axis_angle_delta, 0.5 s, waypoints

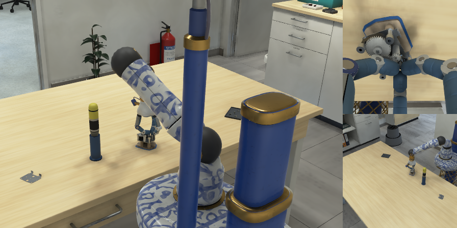R 508 -137 55, -10 -6 -99, -41 -91 10, 4, tips 0 -10 132, 8 6 133, -9 6 134. Base. Camera -746 758 884, 71 -56 -43, -61 -79 3

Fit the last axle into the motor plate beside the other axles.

position: 0.0 0.0 1.4; gripper: 1.6; thumb: 0.0 -0.6 0.1; index: 0.5 0.3 0.0; middle: -0.5 0.3 0.0
